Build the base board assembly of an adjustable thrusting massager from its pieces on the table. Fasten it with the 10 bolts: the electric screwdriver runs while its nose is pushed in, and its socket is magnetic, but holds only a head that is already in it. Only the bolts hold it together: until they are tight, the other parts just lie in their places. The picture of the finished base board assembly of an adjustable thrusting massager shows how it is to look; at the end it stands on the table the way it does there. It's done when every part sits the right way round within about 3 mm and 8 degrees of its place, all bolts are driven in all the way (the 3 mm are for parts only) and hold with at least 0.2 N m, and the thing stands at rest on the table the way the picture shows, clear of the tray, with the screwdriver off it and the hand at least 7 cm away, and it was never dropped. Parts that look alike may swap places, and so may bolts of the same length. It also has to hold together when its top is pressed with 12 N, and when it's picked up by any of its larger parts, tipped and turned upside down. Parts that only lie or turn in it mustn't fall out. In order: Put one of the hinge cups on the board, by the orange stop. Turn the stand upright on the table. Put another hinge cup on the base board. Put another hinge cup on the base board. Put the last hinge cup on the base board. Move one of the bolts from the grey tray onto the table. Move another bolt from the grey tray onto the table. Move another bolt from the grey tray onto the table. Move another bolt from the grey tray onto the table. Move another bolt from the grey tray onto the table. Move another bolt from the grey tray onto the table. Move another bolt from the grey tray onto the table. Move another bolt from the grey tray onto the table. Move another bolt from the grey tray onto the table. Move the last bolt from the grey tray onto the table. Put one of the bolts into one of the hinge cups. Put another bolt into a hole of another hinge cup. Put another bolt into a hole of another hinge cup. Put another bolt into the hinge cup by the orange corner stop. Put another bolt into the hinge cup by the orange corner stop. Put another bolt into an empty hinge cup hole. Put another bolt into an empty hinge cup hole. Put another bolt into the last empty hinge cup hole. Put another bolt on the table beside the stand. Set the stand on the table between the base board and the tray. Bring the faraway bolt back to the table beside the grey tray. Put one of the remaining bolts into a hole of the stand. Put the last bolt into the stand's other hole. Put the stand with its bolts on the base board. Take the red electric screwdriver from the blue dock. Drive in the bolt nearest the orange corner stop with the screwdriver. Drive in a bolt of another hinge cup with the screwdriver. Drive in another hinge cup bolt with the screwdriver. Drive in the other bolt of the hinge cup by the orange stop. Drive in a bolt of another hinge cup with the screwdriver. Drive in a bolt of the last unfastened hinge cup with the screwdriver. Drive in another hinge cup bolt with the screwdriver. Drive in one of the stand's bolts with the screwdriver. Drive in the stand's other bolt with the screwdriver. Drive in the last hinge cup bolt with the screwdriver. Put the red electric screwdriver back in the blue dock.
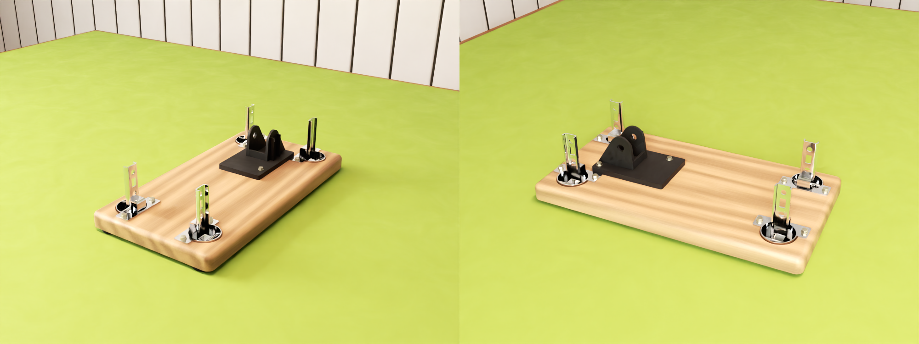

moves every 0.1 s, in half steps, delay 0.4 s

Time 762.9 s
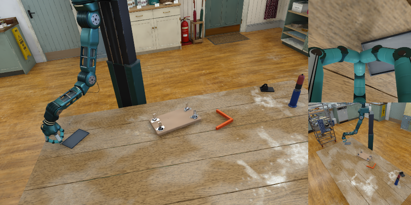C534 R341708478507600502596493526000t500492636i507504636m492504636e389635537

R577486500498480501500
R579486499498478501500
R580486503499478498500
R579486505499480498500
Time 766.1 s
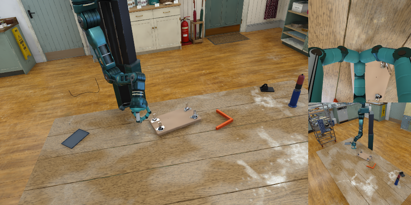C534 R469682482500600500514500599000t500492636i507504636m492504636e427638546

hold
hold
hold
hold
hold
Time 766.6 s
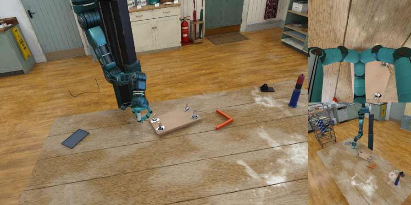C534 R470682482500600500514500599000t500492636i507504636m492504636e427638545

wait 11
B499500499
R498500499 B496500496
R493500496500502500500 B489500489
R486500496500504500500 B482500482
R482498495500504500500 B475501475
R480498496500506500500 B469501469
R479498494500506500500 B462501464
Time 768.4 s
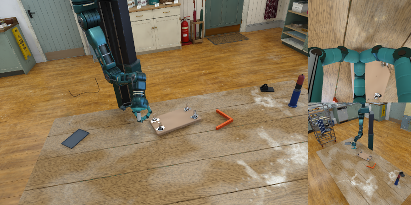C534 R470682482500600500514500599000t500492636i507504636m492504636e427638546

R482500495500506500500 B456502458
R480500496498506501500 B451502451
R480500498 B447503448
R485500500501504502500 B442503444
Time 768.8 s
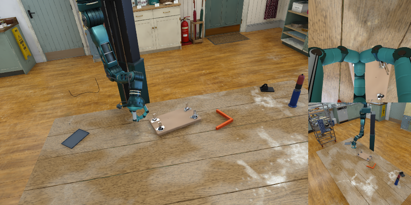C534 R464682485500600500525500597000t500492636i507504636m492504636e429638553

R485500500 B438503441
R487500500500504500500 B434504437
R487500500500504500500 B432504433
R490500501500504500500 B430504433
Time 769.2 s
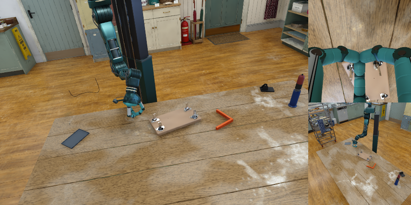C534 R458682496500600499542500591000t500492636i507504636m492504636e436638569

R492500500 B429505431
R494500500 B428505429
R496500499 B428505431
R502500499 B429505432
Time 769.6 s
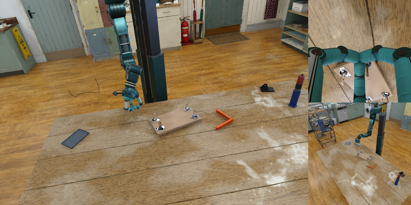C534 R455682512500600500561500579000t500492636i507504636m492504636e450638589

B430505432
R505500496 B432505435
R506500494 B434504438
R508500491500498500500 B438504442
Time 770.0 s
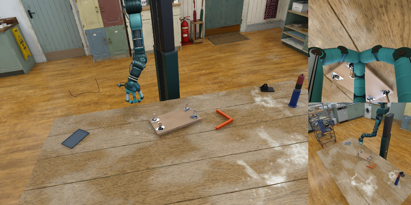C534 R457682531500600500577500564000t500492636i507504636m492504636e470639607

R508502491 B442504444
R508502491500496500500 B447503449
R510502491500496500500 B451503455
R513500488500496500500 B457502459
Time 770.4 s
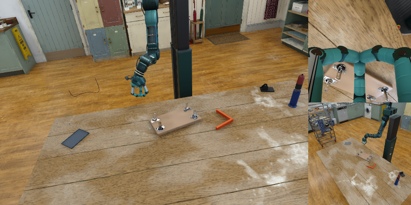C534 R466682547500600500588500547000t500492636i507504636m492504636e493638619

R513500488500496500500 B463502465
R513500488500494500500 B469502471
R512502486 B475501477
R514502485499494498500 B482501486
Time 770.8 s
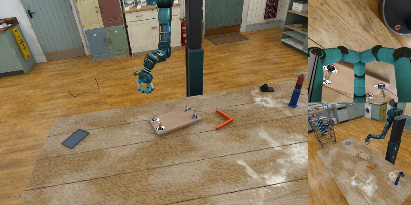C534 R476682557500600500594500534000t500492636i507504636m492504636e512638624

R516502485499494498500 B489501491
R516500485500494500500
R514500485500494500500 B495501502
R513500488500494500500 B488501509
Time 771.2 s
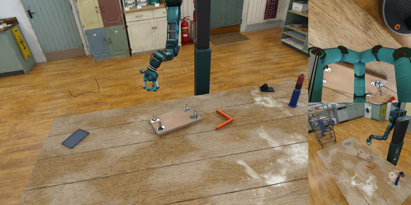C534 R485682559499600500596501528000t500492636i507504636m492504636e525638625

R521500485500494500500 B479500519
R532498482500492500500 B470500531
R537498478500492500500 B461499540
R536498481501492502500 B453498548
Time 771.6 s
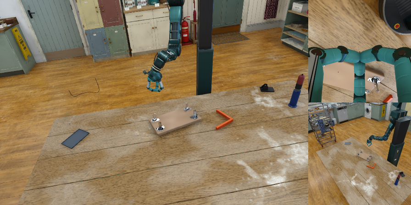C534 R491682557500600500595500531000t500492636i507504636m492504636e529638623

R531498484501492502500 B447497554
R524498489500492500500 B442497558
R520498492 B437496561
R518498497500496500500 B434495565
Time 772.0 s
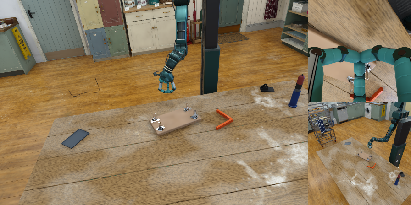C534 R515682548501600500591500542000t500492636i507504636m492504636e544637619

R514500498 B432495566
R508500500 B430495564
B430495563
R497498503 B431495562
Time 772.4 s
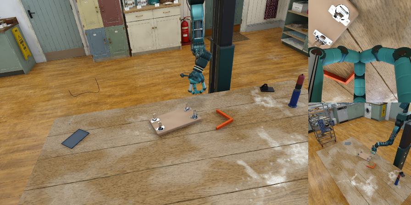C534 R562682539500600500580500560000t500492636i507504636m492504636e576637614

R493498504 B434495558
R489500505499502498500 B439495554
R484500503499504498500 B444496548
R477500501500504500500 B449496541
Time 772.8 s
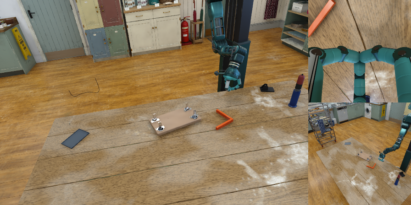C534 R615682540500600500566500576000t500492636i507504636m492504636e613636617

R473500500500504500500 B456497536
R475500499500506500500 B464497529
R473500500500506500500 B472498521
R470500497500506500500 B481498513
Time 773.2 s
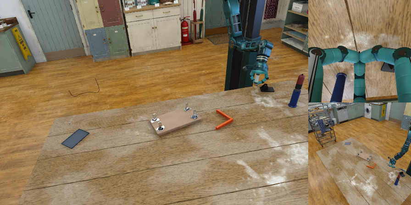C534 R658682551500600500553500585000t500492636i507504636m492504636e644637627

R468500497499508498500 B490498506
R470502497499506498500
R476502497500504500500
R499500498500500500500 B500500500
